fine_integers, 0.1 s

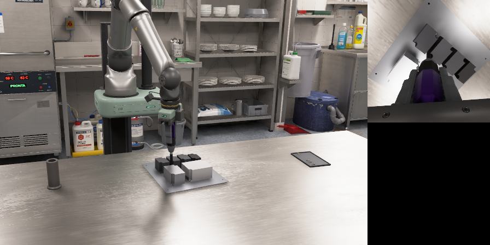R 510 100 144, -8 5 -100, -77 63 9, 31. Base. Camera 1755 -285 595, -90 31 -29, 32 95 2
51015,9988,14426,13213,-27962,-1196,3067,0,0,0

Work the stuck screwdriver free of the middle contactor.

51405,9554,13115,13019,-27837,-2114,2072,1,6,2
